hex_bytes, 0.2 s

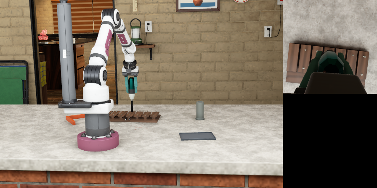R -59 344 1976, 3 95 32, 99 2 -15, 33. Camera 487, 0 18 98, 100 2 0

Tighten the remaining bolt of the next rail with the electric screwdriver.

81E80C7B67F37FA809FEB
